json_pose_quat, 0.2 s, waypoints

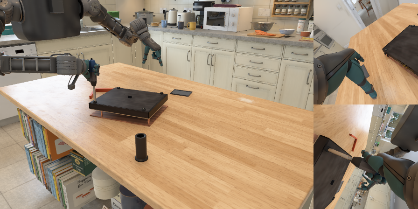R 486 -16 203, 31 89 -34, -95 32 -2, 0, tips 65 97 78, 21 32 75, 5 29 62, -11 30 63. L 471 329 189, 0 0 -100, -98 -18 0, 72, tips 15 13 123, 15 -106 124, 6 -44 75, -10 -40 66. Base. Camera 1432 -708 521, -62 69 -38, 75 67 -1
{"right": {"position": [0.486, -0.016, 0.203], "rotation": [0.472, -0.483, 0.660, 0.328], "gripper": 0.000, "thumb": [0.065, 0.097, 0.078], "index": [0.021, 0.032, 0.075], "middle": [0.005, 0.029, 0.062], "ring": [-0.011, 0.030, 0.063]}, "left": {"position": [0.471, 0.329, 0.189], "rotation": [0.001, 0.767, -0.642, 0.000], "gripper": 0.072, "thumb": [0.015, 0.013, 0.123], "index": [0.015, -0.106, 0.124], "middle": [0.006, -0.044, 0.075], "ring": [-0.010, -0.040, 0.066]}, "base": [0.000, 0.000, 0.000]}

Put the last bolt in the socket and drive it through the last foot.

{"right": {"position": [0.484, -0.015, 0.203], "rotation": [0.474, -0.484, 0.659, 0.328], "thumb": [0.065, 0.096, 0.080], "index": [0.021, 0.032, 0.070], "middle": [0.005, 0.032, 0.058], "ring": [-0.011, 0.033, 0.060]}}
